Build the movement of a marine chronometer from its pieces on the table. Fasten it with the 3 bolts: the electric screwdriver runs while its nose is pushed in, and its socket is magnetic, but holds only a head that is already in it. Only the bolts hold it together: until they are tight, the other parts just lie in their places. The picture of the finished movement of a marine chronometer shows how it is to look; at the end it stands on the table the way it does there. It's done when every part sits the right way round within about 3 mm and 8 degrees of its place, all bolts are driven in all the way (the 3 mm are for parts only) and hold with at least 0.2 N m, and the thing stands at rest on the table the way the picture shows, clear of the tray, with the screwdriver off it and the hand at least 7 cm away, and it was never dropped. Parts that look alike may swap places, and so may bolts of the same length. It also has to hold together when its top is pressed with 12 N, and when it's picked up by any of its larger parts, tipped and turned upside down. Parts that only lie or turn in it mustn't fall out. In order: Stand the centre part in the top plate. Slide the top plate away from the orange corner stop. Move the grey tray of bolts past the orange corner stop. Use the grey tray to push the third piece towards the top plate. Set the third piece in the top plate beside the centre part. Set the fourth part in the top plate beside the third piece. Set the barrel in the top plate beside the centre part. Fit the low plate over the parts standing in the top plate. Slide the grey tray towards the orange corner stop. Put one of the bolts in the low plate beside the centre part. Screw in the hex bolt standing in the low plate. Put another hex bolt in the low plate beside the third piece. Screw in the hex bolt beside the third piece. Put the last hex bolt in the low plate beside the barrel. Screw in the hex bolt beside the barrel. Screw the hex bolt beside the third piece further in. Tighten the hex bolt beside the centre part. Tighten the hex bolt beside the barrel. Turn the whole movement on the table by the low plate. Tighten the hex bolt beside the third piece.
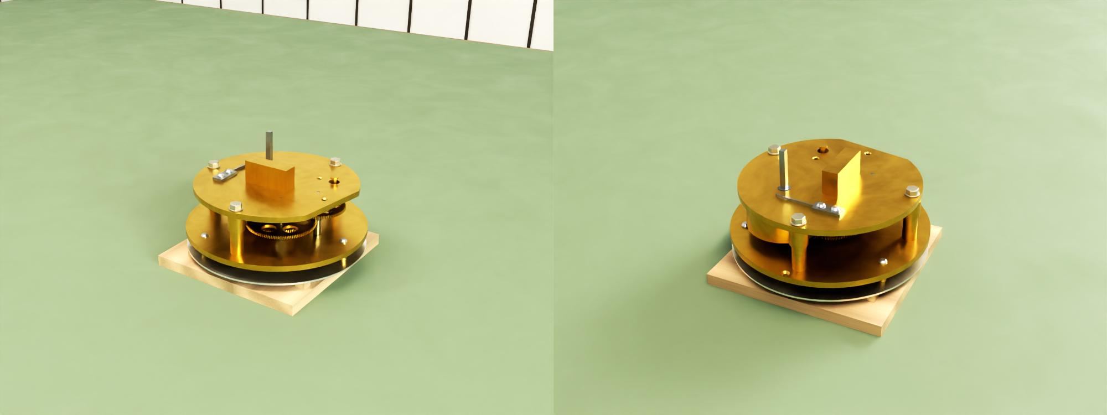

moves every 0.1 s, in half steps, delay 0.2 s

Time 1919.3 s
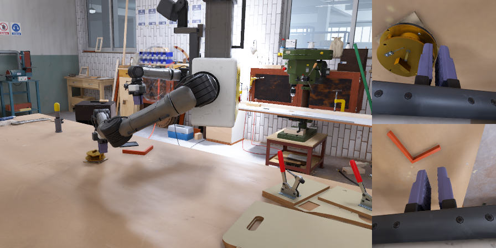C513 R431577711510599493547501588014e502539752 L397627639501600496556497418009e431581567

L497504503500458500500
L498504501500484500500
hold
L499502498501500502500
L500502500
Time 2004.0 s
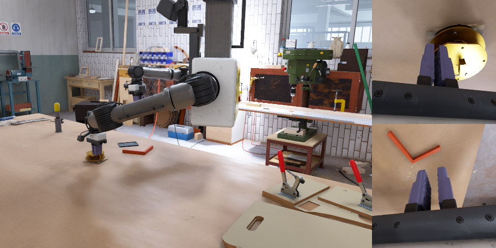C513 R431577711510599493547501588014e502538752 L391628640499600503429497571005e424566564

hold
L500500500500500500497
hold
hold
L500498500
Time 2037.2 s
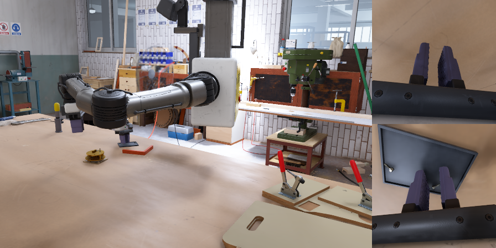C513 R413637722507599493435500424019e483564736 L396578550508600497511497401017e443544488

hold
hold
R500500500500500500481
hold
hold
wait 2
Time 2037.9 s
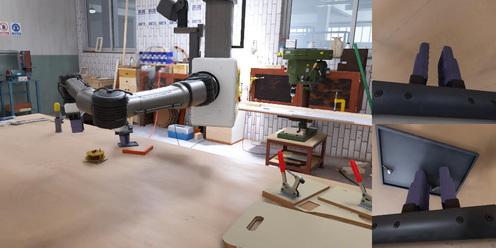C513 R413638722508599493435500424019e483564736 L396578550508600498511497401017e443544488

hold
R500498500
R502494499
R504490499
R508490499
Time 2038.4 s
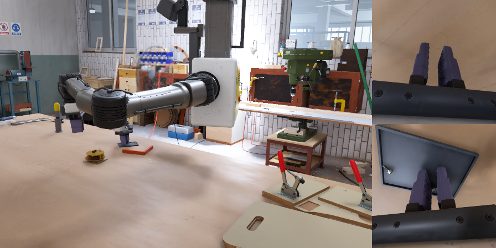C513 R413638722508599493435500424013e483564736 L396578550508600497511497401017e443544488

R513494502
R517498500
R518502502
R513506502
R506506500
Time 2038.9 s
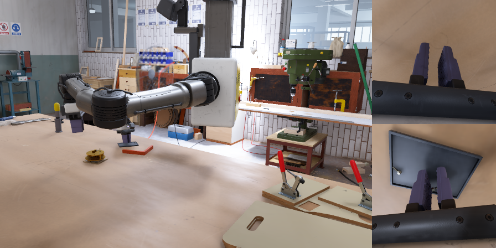C513 R417636722507599493435500424013e485563738 L396578550508600498511497401017e443544488

R502506499
R500506500500500500515
R500504500500500500507
hold
hold
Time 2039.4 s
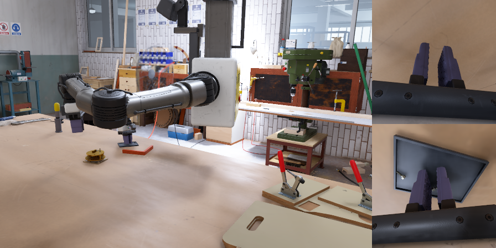C513 R418638722508599493434500424013e486564739 L396578550508600498511497401017e443544488

hold
hold
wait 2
R500498500
R501490502
R501484502
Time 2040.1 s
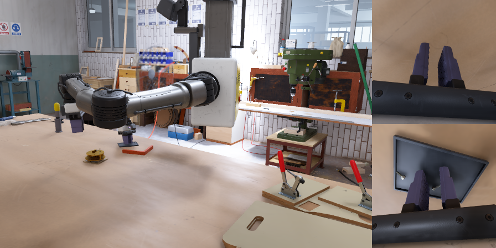C513 R418638722508599493434500424020e486564739 L396578550508600498511497401017e443544488

R496482499502504499500
R490482497502512499500
R483482493502520499500e489488498
R480484492503526501500
R481486494504530501500
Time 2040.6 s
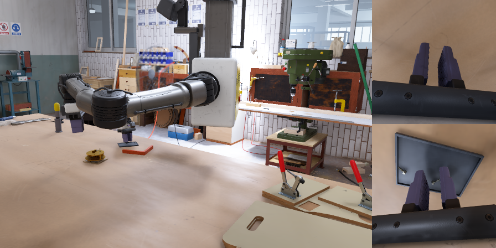C513 R417634722507600494432501427020e486562740 L396578550508600498511497401017e443544488

R487490494504534501500
R492496496504536501500
R497500499504536499500
R500500500504534499500
R500500500504534501500
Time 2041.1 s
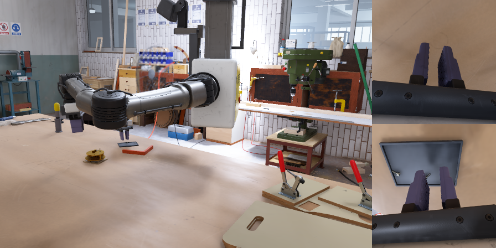C513 R413631719505600495414502449020e484561739 L396578550507600498511497401017e443544488

R500500500504534501500
R500500500504536501500e500494500
R498500501504536501500
R498500501504534501500
R500502500504534501500
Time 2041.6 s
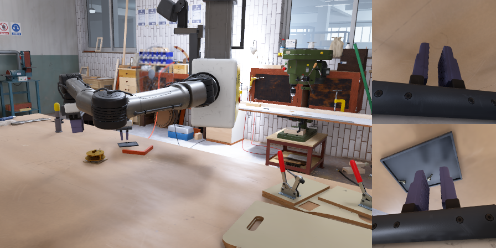C513 R413631719504600497403504476020e485561739 L396578550508600498511497401017e443544488

R500500500504534501500
R498500501503536501500
R498500501503536501494
R501504502503534501500
R503506501504532501500
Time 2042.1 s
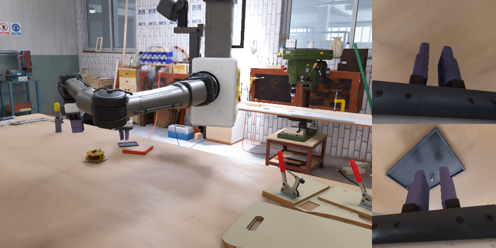C513 R412631718503600500401503512020e485561739 L396578550508600497511497401017e443544488

R502508499504530501500
R500510500503526501500
R498514501501518502500
R499516503500510500500e495502498
R500516500
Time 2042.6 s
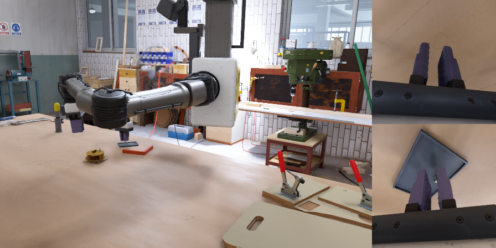C513 R412633718502600502408501540014e486562739 L396578550507600498511497401017e443544488

R500514500
hold
R500504500
hold
hold
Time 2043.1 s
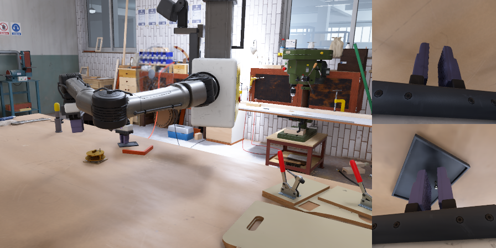C513 R412637718503600502410501544014e485563739 L396578550507600498511497401017e443544488

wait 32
R500500500500500500497
R500502500
R500504500
R500506500500500500507
R500506500500500500514
R500506500
R499506498
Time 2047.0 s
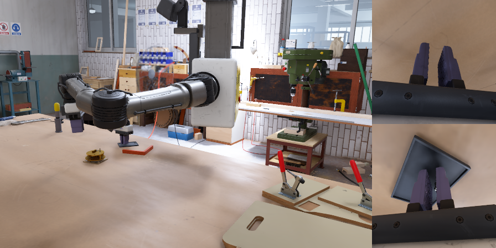C513 R412638718502600502410501544011e485563738 L396578550508600498511497401017e443544488

R499506498
R500506500500500500495
R500504500500500500495
R500504500
R500504500500500500495
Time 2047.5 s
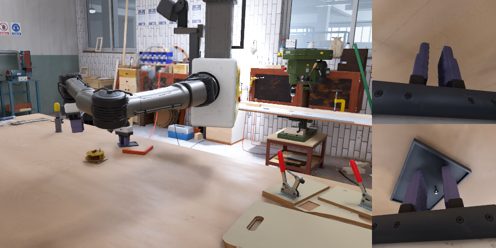C513 R412639718502600502410501544025e485564738 L396578550507600497511497401017e443544488

R502504499500500500496
hold
R502504499500500500496
R502504499500500500497
hold
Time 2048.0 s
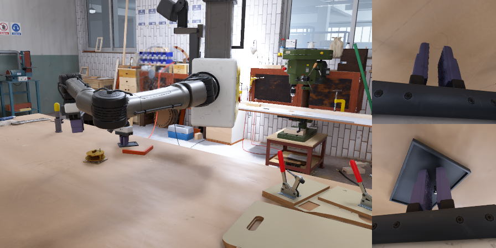C513 R412639718502600502410501544009e484564738 L396578550507600498511497401017e443544488

R500504500500500500497
hold
hold
R502502499
R502496499
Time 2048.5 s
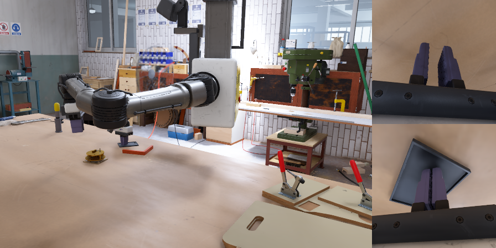C513 R412639718502600503410501544002e484564738 L396578550508600498511497401017e443544488

R502488499500500500505
R500482500
R499480503
hold
R500494500
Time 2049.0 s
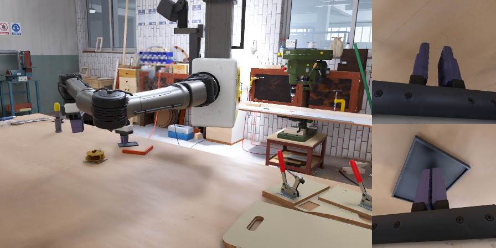C513 R412637718502600503410501544002e485563738 L396578550508600498511497401017e443544488

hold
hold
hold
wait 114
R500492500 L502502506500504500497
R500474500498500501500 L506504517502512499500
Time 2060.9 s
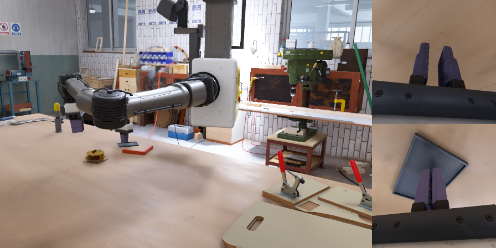C513 R412635718502600503410501544002e485563739 L396578550508600498511497401017e443544488

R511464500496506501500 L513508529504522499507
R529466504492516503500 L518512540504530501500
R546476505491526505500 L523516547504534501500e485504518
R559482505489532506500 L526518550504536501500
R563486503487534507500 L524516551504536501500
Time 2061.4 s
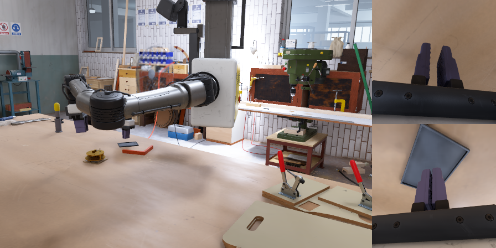C513 R415628718500600499414501551002e489560742 L398580557507600499494499400014e441545490

R561488504487534507500 L523516551506536500500
R559486505487534507505 L523516551506536500500
R556486503485534505500e567480527 L523516551504536501500
R553488500485534505500 L523516551504536501500
R547490494484534503500 L523516551504536501500
